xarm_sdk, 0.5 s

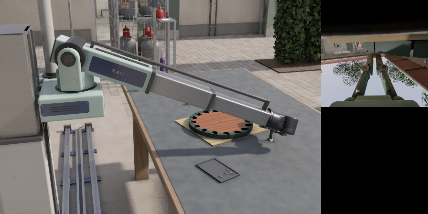R 853 50 56, -24 94 -23, -97 -24 1, 6. Base. Camera 83 -1375 728, 21 91 -37, 97 -22 -1
arm.set_servo_cartesian([853.1, 49.9, 55.5, 178.5, 77.0, -77.3])
arm.set_gripper_position(54)
base.move(0.0, 0.0, 0.0)

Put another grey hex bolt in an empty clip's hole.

arm.set_servo_cartesian([851.8, 49.8, 47.4, 178.5, 77.0, -77.7])
arm.set_gripper_position(2)
base.move(0.0, 0.2, 0.0)
